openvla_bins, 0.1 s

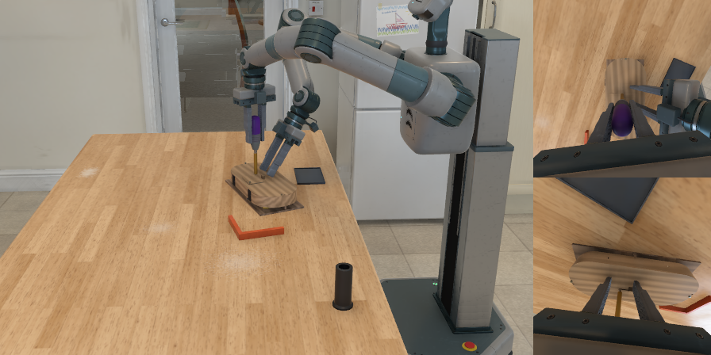R 3 -25 2085, -48 87 11, 39 33 -86, 50. L -37 -126 2030, 1 93 37, 85 -20 49, 34. Base. Camera 1562, -1 -93 -36

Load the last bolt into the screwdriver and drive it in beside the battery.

128 128 128 128 128 128 99 128 129 128 128 128 128 49 128 128 128
